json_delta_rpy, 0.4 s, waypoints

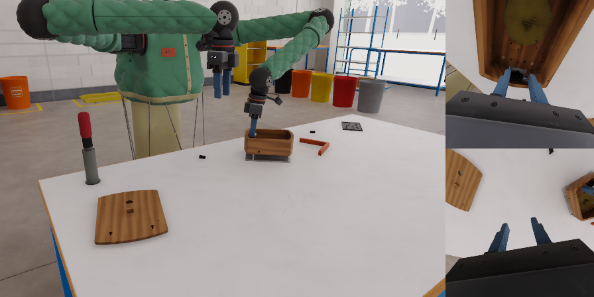R 775 -162 301, 0 -1 -100, -51 86 -1, 46. L 627 85 99, -7 -8 -99, 76 -65 0, 37. Camera 1578 -705 477, -78 53 -34, 56 83 1

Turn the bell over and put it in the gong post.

{"right": {"position": {"x": -0.5, "y": -0.1, "z": -0.4}, "rotation": {"roll": 0.0, "pitch": 0.1, "yaw": 0.0}}, "left": {"position": {"x": -1.5, "y": -2.0, "z": -32.7}, "rotation": {"roll": -0.1, "pitch": -0.2, "yaw": 0.0}, "grip": 0.20}}
